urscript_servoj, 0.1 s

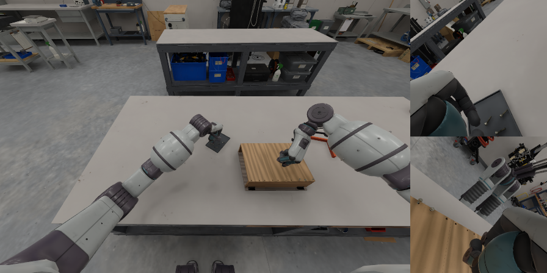R joints 44 60 -30 102 106 -101 -134, 515 -350 130, 15 38 -91, -91 41 1, 0, tips 47 78 127, 30 52 80, 7 50 80. L joints 51 17 -46 96 24 -67 16, 715 -64 41, 4 -3 -100, -85 53 -5, 0, tips 24 -44 133, 27 -73 136, 9 -54 93. Torso joints 504. Base. Head 0 50. Camera 177 0 708, 64 0 -77, 0 -100 0
servoj([0.7594, 1.0559, -0.5249, 1.7803, 1.8519, -1.7604, -2.3352]) # right
rq_move(255) # right
set_thumb([0.047, 0.078, 0.127]) # right
set_index([0.030, 0.052, 0.080]) # right
set_middle([0.007, 0.050, 0.080]) # right
servoj([0.8872, 0.2963, -0.7962, 1.6755, 0.4156, -1.1717, 0.2850]) # left
rq_move(255) # left
set_thumb([0.024, -0.044, 0.133]) # left
set_index([0.027, -0.073, 0.136]) # left
set_middle([0.009, -0.054, 0.093]) # left
set_torso([0.504])
set_base([0.000, 0.000, 0.0000])
set_head([-0.0006, 0.8744])

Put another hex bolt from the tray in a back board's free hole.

servoj([0.7588, 1.0564, -0.5242, 1.7803, 1.8523, -1.7596, -2.3363]) # right
set_thumb([0.047, 0.080, 0.126]) # right
set_middle([0.007, 0.050, 0.081]) # right
servoj([0.8720, 0.2804, -0.8136, 1.6581, 0.3986, -1.1460, 0.2795]) # left
set_thumb([0.024, -0.044, 0.134]) # left
